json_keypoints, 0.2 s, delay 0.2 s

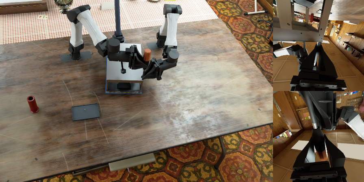R 442 29 1007, 30 95 0, -95 30 -2, 36. L 444 30 901, 13 -99 -10, 99 13 0, 11. Camera 1401 -410 2071, -58 25 -78, 29 95 9
{"right": {"points": [405.8, -85.6, 1007.3, 468.6, 20.4, 1007.7, 415.4, 37.2, 1006.5]}, "left": {"points": [428.0, 148.6, 913.6, 459.4, 32.4, 901.1, 428.5, 28.2, 901.1]}}

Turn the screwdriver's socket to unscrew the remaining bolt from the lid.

{"right": {"points": [405.8, -85.7, 1007.3, 464.0, 21.7, 1007.4, 420.3, 35.6, 1006.5]}, "left": {"points": [427.8, 148.5, 913.6, 454.1, 31.7, 901.2, 433.8, 28.9, 901.0]}}
